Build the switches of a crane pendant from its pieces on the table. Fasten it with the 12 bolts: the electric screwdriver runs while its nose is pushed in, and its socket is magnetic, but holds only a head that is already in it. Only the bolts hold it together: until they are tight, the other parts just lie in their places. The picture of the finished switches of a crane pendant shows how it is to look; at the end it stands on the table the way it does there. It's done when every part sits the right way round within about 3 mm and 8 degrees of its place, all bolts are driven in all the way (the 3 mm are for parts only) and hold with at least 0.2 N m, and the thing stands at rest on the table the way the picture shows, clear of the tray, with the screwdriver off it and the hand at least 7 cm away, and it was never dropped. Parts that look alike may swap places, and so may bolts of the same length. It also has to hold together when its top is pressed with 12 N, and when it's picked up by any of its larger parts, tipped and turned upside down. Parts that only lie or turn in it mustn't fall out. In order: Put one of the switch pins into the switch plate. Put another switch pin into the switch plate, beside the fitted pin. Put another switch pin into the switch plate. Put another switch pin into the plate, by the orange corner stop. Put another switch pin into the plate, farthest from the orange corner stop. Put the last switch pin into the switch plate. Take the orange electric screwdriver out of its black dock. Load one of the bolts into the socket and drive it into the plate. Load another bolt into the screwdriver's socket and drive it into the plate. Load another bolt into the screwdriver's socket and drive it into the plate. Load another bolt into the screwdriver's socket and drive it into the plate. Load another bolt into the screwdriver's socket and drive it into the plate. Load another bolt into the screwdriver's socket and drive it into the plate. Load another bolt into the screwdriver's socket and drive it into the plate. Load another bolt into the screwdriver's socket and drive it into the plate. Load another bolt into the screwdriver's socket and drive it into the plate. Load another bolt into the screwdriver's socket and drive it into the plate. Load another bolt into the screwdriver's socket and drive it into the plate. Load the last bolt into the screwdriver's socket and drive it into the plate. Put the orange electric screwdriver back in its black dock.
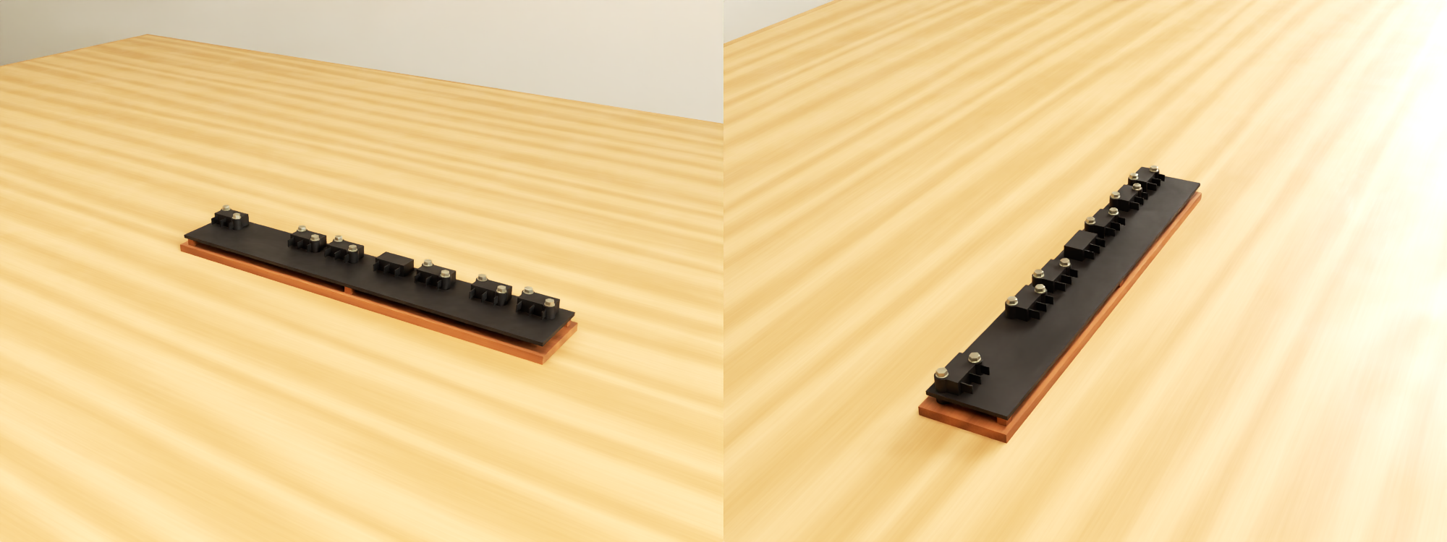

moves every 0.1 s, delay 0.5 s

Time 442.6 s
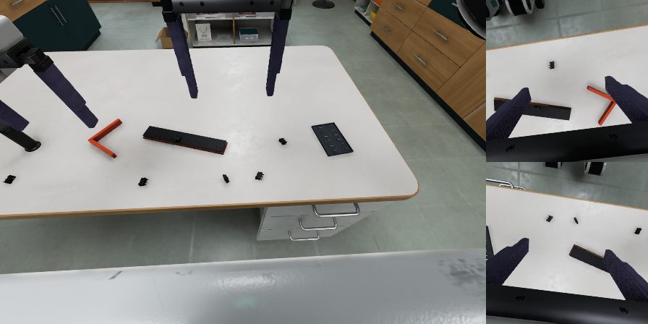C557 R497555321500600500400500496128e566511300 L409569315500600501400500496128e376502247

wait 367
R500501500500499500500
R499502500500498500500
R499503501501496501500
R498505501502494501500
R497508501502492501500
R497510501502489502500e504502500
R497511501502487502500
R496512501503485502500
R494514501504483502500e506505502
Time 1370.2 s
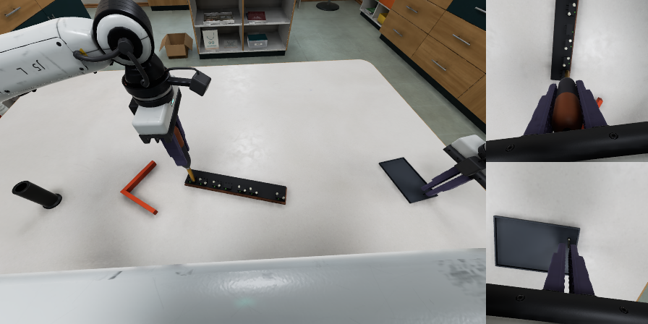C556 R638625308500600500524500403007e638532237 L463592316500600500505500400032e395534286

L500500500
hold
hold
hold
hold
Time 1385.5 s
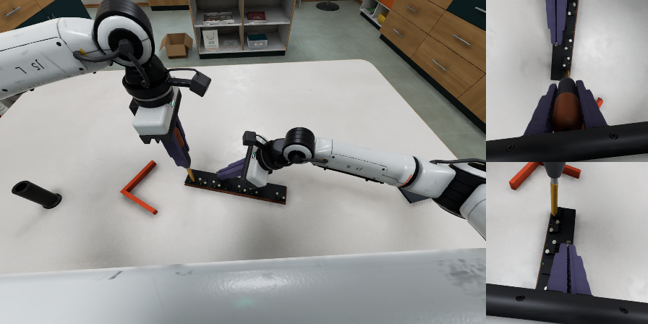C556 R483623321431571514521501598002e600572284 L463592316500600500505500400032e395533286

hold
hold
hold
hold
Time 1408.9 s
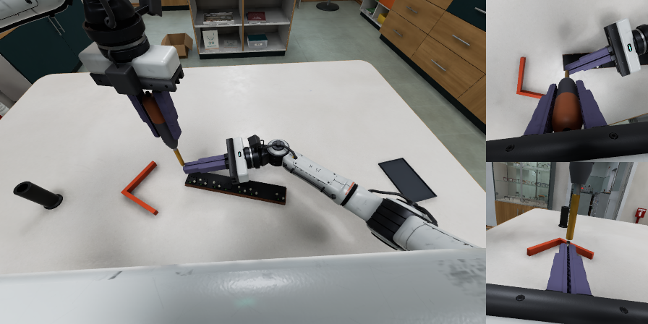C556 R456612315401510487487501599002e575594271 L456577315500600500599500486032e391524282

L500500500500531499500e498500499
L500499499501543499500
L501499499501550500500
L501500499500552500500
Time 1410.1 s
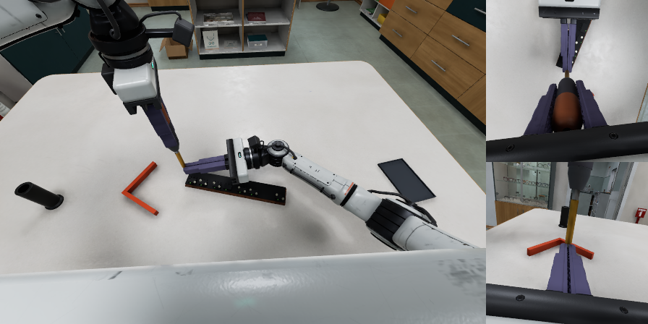C556 R456613315401511487487500599001e575595271 L456579315500600500522500403032e391528282

hold
hold
hold
hold
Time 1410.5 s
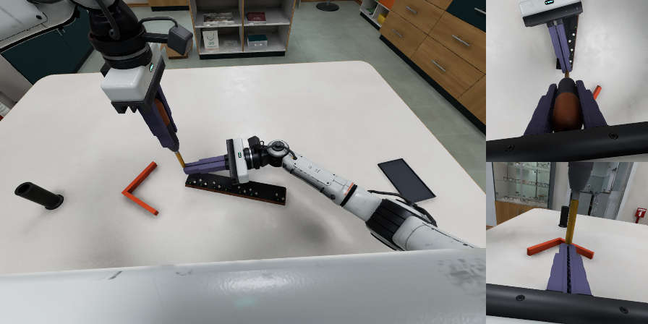C556 R456613315401511487487501599002e575595271 L456580315500600500504500400032e391529282

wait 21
R500500500500500500514
R500500500500500500511
hold
hold
hold
L500499500
hold
R503500500
R507500501
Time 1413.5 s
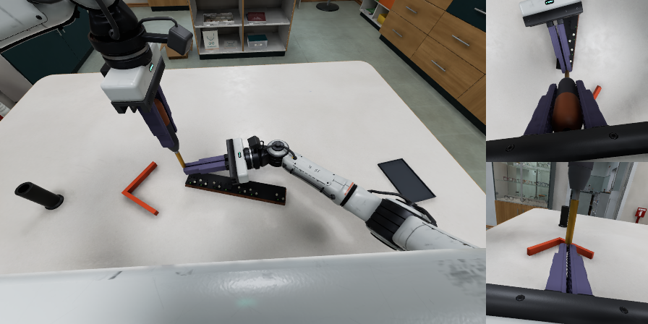C556 R456613315401511487487501599014e575595271 L456580315500600500505500400032e391529282

R514499502
R520497502
R523492503 L500501500
R524486504 L500505500
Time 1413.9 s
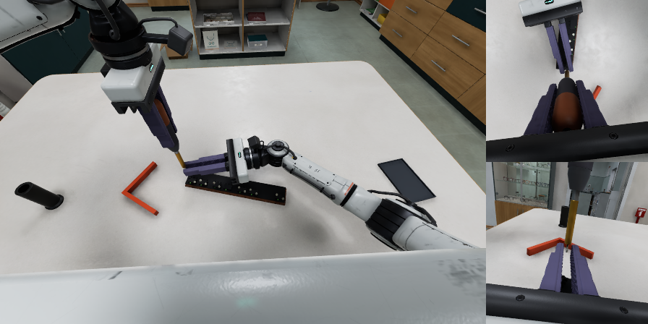C556 R456613315401511487487501599013e575595271 L456580315500600500505500400032e391529282

R524481504 L500512499
R522479503500499501500 L500518499
R515483502 L500521500
R508491501 L499520500
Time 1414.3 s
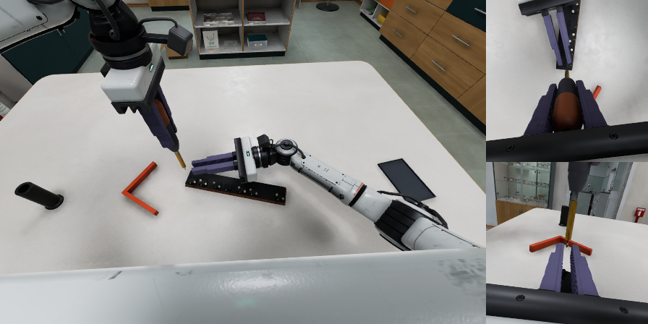C556 R463612316401511488488501599013e579594270 L456580315500600500505500400032e391529282

R503497500500500500500 L499513500
L499506500
L500501500
R500500500
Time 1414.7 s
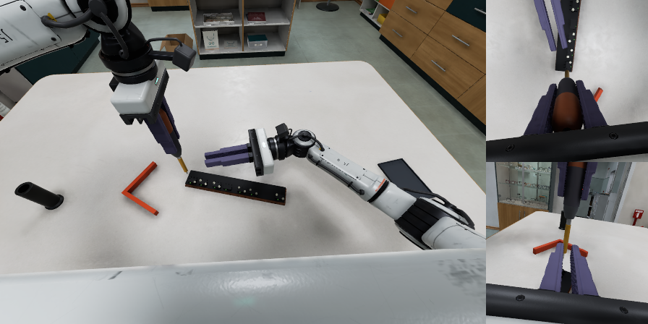C556 R473604318401510487487500599013e587591269 L456586315500600500505500400032e390531282

hold
hold
L500499500
hold
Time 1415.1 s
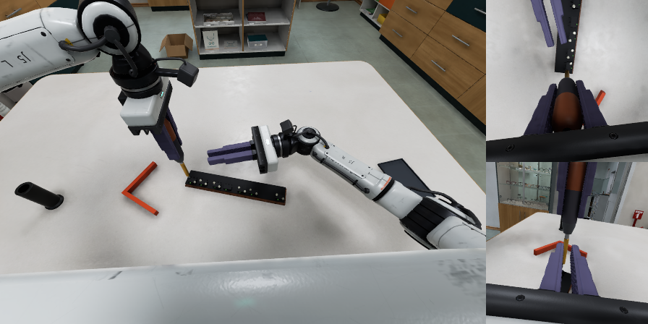C556 R474603318401510487487500599013e589590269 L456592315500600500505500400032e390534281

hold
hold
hold
hold
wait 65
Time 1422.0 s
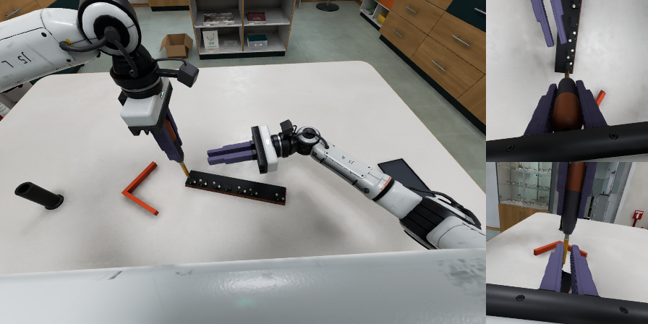C556 R474603318401510487487500599013e589590269 L456592315500600500505500400032e390535281

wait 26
L500500500
L500501500
L500502500
hold
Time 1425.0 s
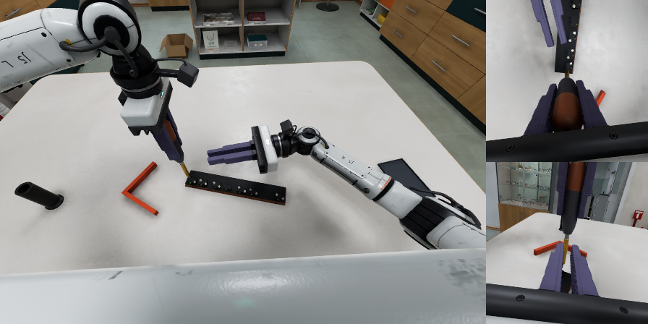C556 R474603318401510487487500599013e589590269 L456592315500600500505500400032e390535281

L500500501
L500500501
L501500500
L501500499
hold
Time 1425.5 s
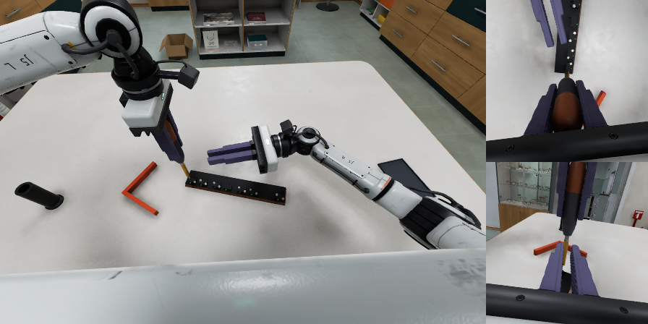C556 R474603318401510487487500599013e589590269 L456593315500600500505500400032e390535281

hold
L500500500
hold
hold
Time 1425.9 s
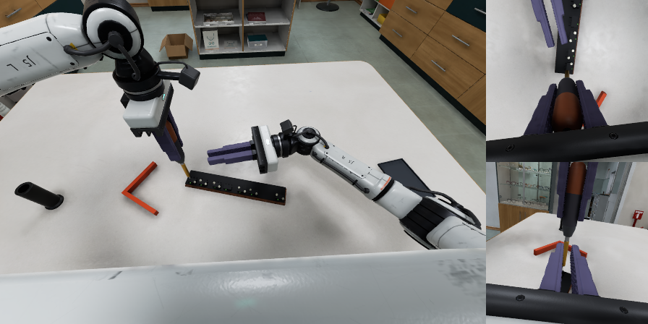C556 R474603318401510487487500599013e589590269 L456593315500600500505500400032e390535281

hold
hold
hold
hold
hold
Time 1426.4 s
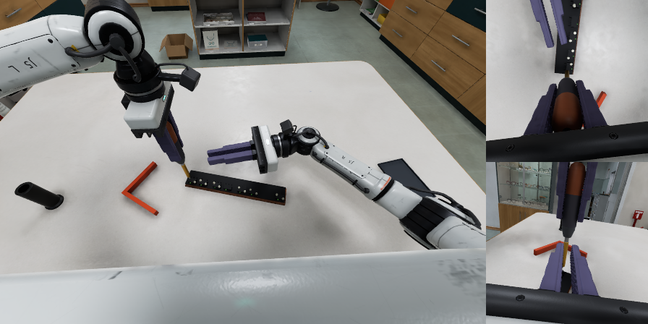C556 R474603318401510487487500599013e589590269 L456594315500600500505500400032e390535281

L500500500
hold
L500501500
L500500500
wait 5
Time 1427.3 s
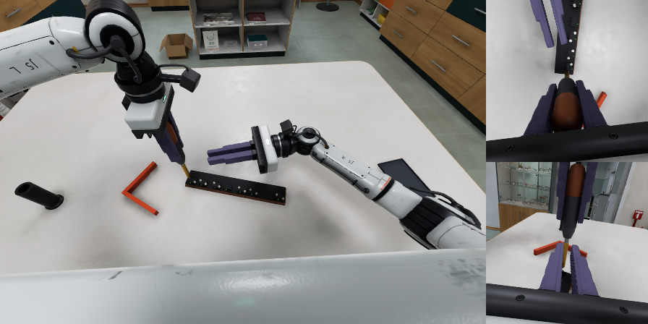C556 R474603318401510487487500599013e589590269 L456594315500600500505500400032e390536281

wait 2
R501500500
R504499500
R508499501
R514498502
R519499503500501499500
R516503502500502494500
R508508500499504488487
R501514498499507482500
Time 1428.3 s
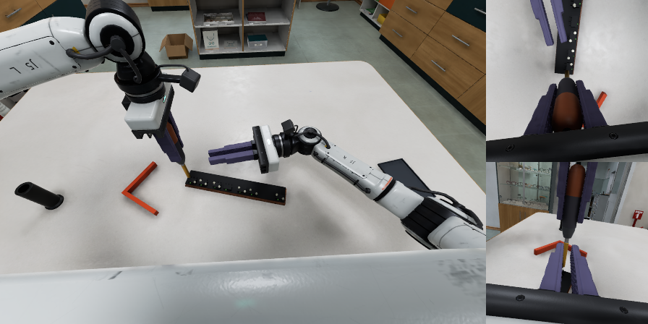C556 R475603318401510487487500599013e590590269 L456594315500600500505500400032e390536281

R497519497499510477500
R497519497499512475500
R498519496499512476500e507470523
R498519497499512477500 Le500496500
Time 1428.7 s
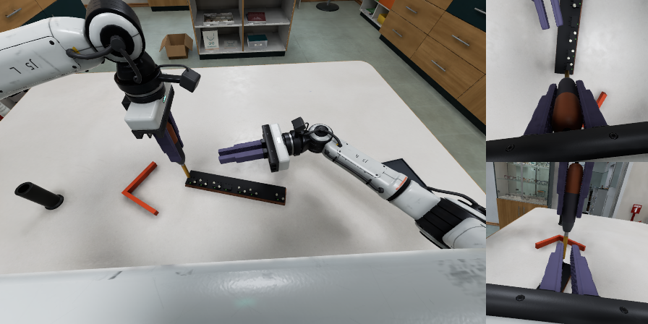C556 R482603319402517489489501599013e595587268 L456594315500600500505500400032e390536281

R497519499500511479500e486489520
R495518501501508486500 Le500497500
R493520502500505492500
R490518503500503496500
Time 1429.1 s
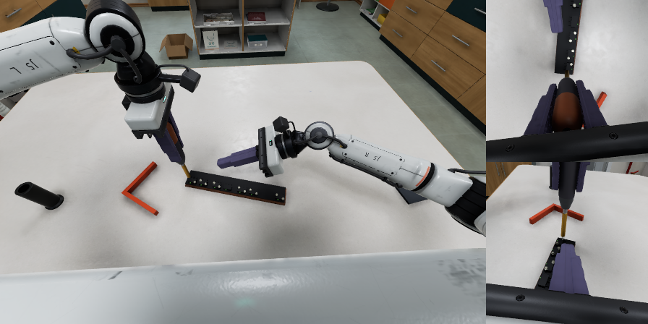C556 R481611317413549503506504600000e602576273 L456594315500600500505500400032e390536281

R490520502
R492515502
R495510501
R497507499
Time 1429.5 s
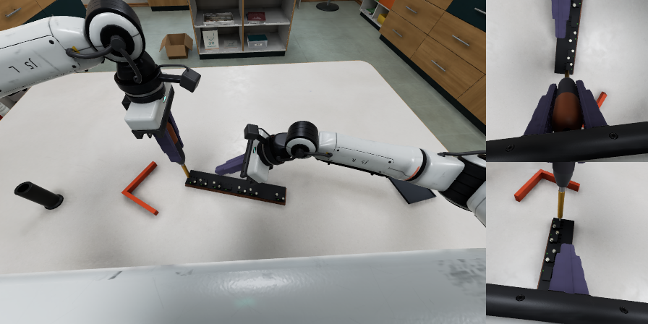C556 R479619317428568514519501598000e598570281 L456594315500600500505500400032e390535281

R499506499
R500507499
R500508499
hold
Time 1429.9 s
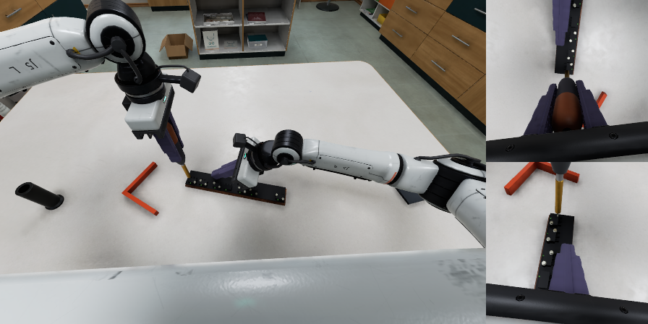C556 R475627318431571515522500598000e592574282 L456594315500600500505500400032e390535281

hold
hold
hold
hold
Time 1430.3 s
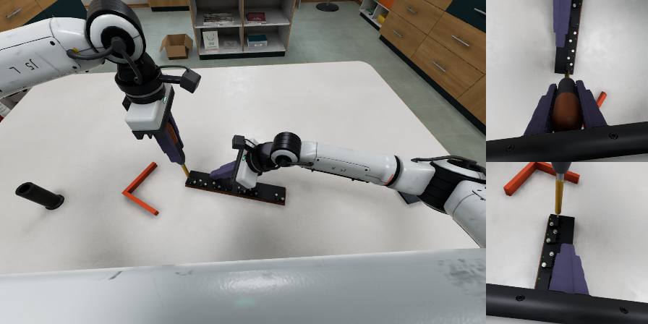C556 R474628318430570516522499598000e592575282 L456594315500600500505500400032e389535281

L500501500
L500503500
L500505500
L500506501
L500505501
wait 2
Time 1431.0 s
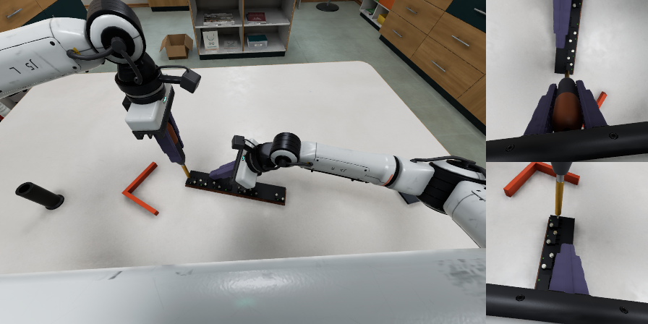C556 R474628318430569516522499598000e591576282 L456595315500600500505500400032e390535281

hold
hold
L500504500e500507499
Re499501500 L500505500
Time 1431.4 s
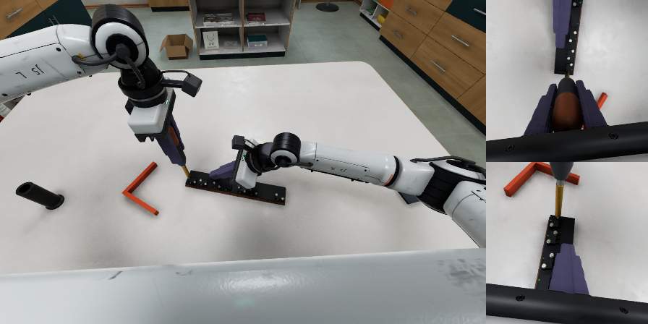C556 R474628318430569516522499598000e591576282 L456596316499600500505500400032e390536282

Le499503500
Re499503501 L500505501
Le499501499
L500505500
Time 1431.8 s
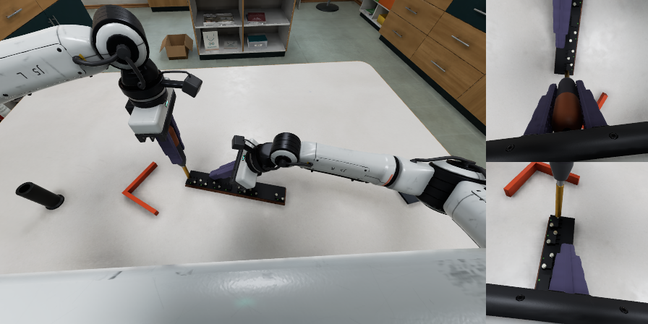C556 R474628318430569516522499598000e591576282 L456597316499600500505500400032e390536282

hold
L500505500
hold
hold
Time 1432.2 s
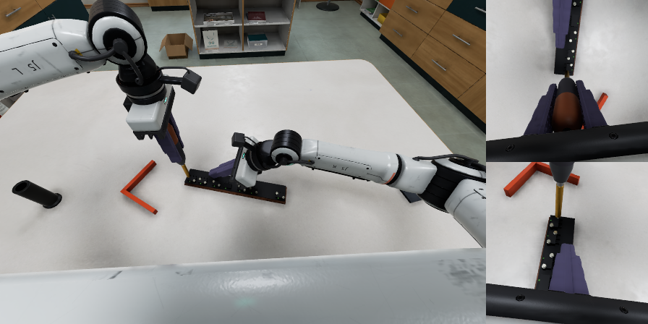C556 R476624322430569516521499598000e595572287 L459593319499600500505500400032e393533285

L500506501
hold
hold
hold
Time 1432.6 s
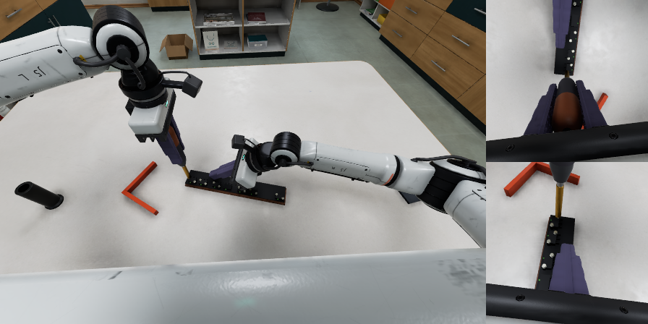C556 R473627318430569516522499598000e592575282 L456597316499600500505500400032e390537282

hold
L500506500
hold
hold
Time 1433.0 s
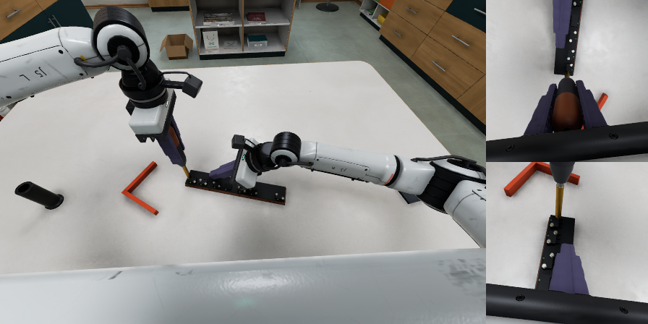C556 R474627318430569516522499598000e592575282 L456597316499600500505500400032e390537282

hold
hold
hold
hold
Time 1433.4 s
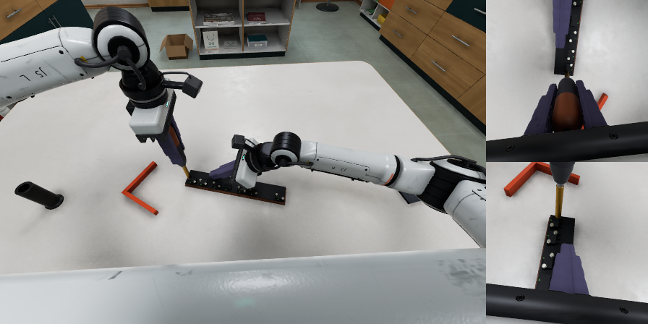C556 R474627318430569516522499598000e592575282 L456597316499600500505500400032e390537282

hold
hold
L500506500
hold
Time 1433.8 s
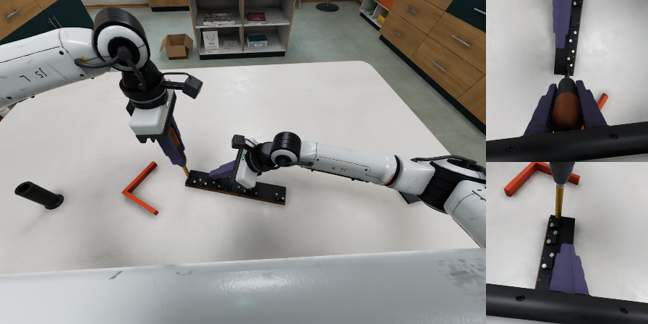C556 R474627318430569516522499598000e592575282 L456597316499600500505500400032e390537282

hold
hold
hold
hold
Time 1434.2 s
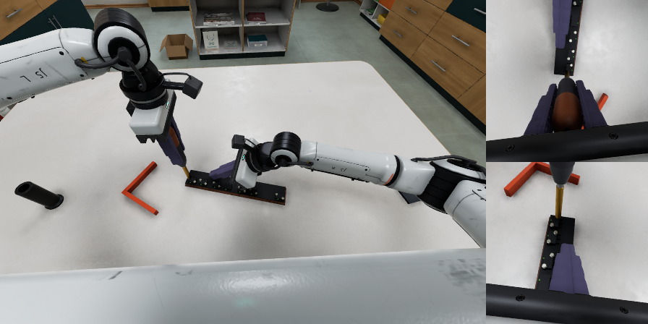C556 R474627318430569516522499598000e592575282 L456597316499600500505500400032e390537282

hold
hold
L500506500
hold
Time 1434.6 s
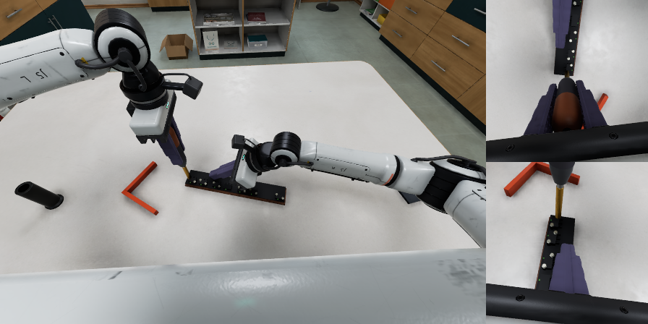C556 R474627318430569516522499598000e592575282 L456597316499600500505500400032e390537282

hold
hold
hold
hold
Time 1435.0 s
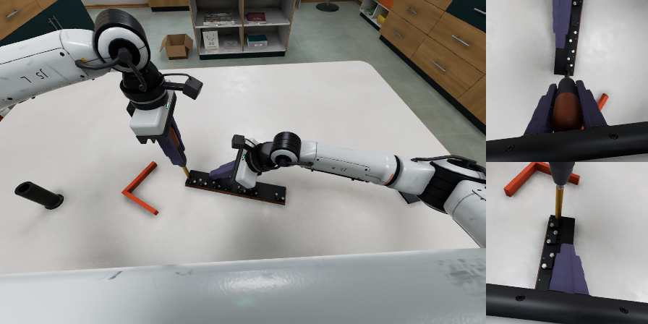C556 R474627318430569516522499598000e592575282 L456598316499600500505500400032e390538282

hold
hold
hold
L500506500
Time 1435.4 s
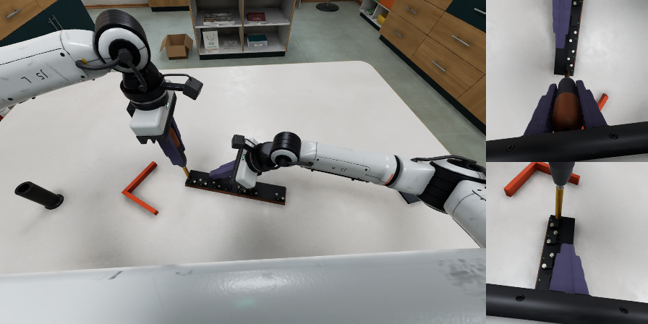C556 R474627318430569516522499598000e592575282 L456598316499600500505500400032e390538282

hold
hold
hold
hold
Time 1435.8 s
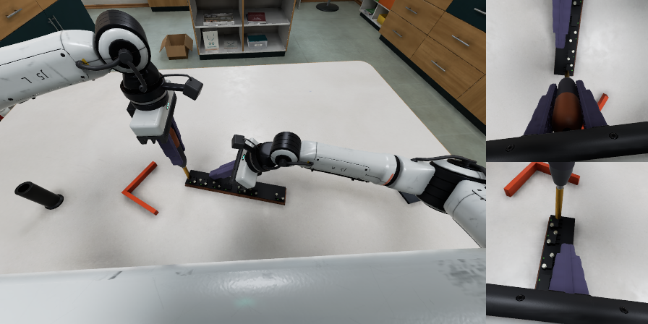C556 R474627318430569516522499598000e592575282 L456598316499600500505500400032e390538282

hold
hold
hold
hold
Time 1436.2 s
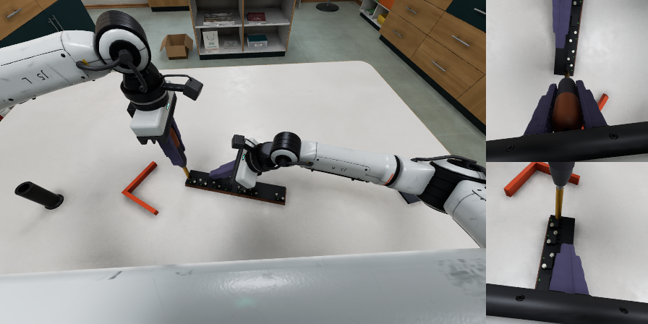C556 R474627318430569516522499598000e592575282 L456598316499600500505500400032e390538282

hold
hold
hold
hold
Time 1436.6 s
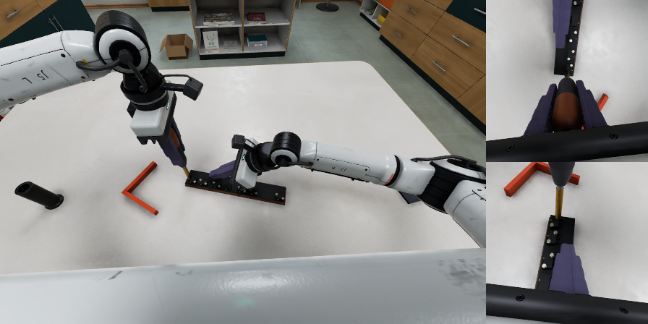C556 R474627318430569516522499598000e592575282 L456598316499600500505500400032e390538282

hold
hold
hold
hold
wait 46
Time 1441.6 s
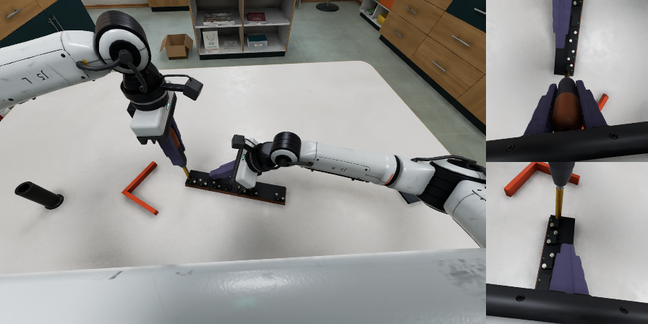C556 R474627318430569516522499598000e592575282 L456598316499600500505500400032e390538282

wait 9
L500504500
L500503500
L500499500
L500495500
L500491500
L501486500
R503507499 L501482500
R503505499 L500480500
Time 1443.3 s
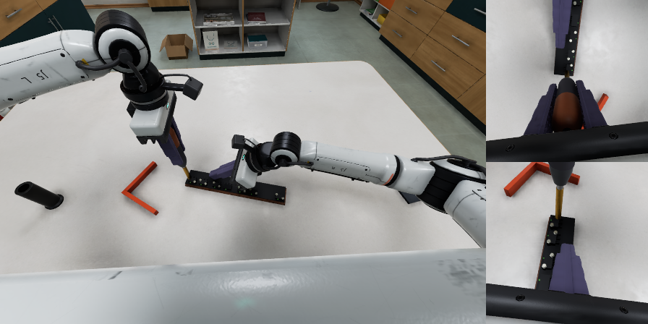C556 R474627318430569516522499598000e592575282 L456598316499600500505500400032e390538282

R505500499 L494477500
R506494498 L487477499
R507486498 L477474497
R508480498500500500540 L467471494e479484481
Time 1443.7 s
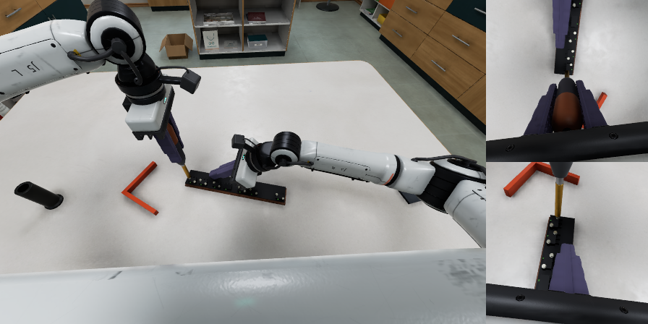C556 R474627318430569516522499598000e592575282 L456594315500600500505500400032e390536281

R513475497500500500540e513485500 L460472493
R518470496500499500540 L457476492e475482471
R524474496499499498540e520485497 L455483492
R529477497498500496540 L453489494e477493467
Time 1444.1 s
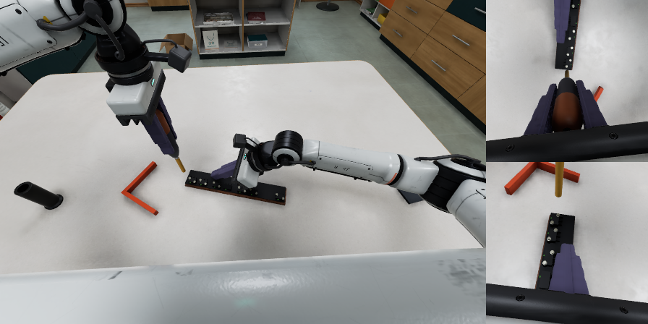C556 R475626318431571516522500598000e593574282 L453585315500600500505500400032e388532280

R537485495497500494524 L450498493
R545487496497499493500 L449498492
R551489495496499492500 L449500489
R552488495495499491500 L450500490
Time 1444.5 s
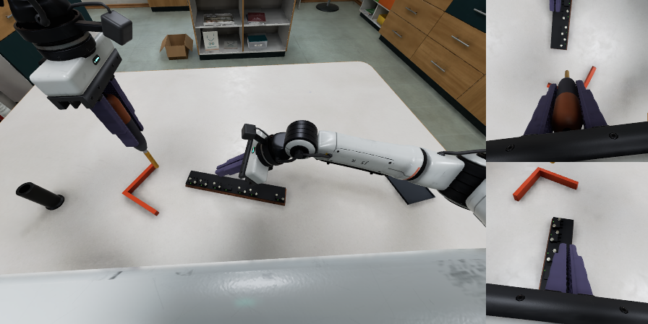C556 R481616316431571515522500598015e599569282 L437574312500600500505500400032e378527270

R552488495496499491500 L451500491
R554489495496499491500 L450500491
R555489495496499491500 L450499491
R554490495496499491500 L450499491
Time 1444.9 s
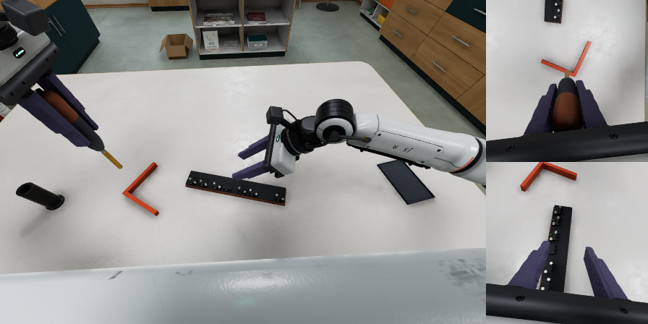C556 R497608314437576513522501598060e610560277 L415572309500600500505500400032e368527254

R553490495496500491500 L450500491
R553489495496500491500 L449501491
R550489495496499491500 L453500492
R545489496496499492500 L457500492
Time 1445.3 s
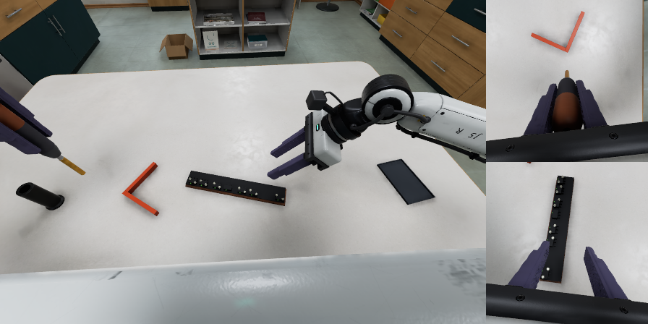C556 R517604312446584508521504598060e621551268 L396572305500600500505500400032e363529240

R533492498497500494500 L469500495
R519496499498500496500 L483500497
R509499500 L493499500
R503500500 L498499500
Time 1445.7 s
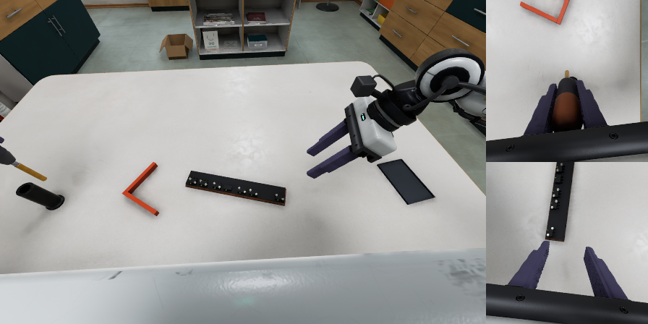C556 R541599310457590504522506597060e628544258 L373572301500600500505500400032e361531231

hold
hold
hold
hold
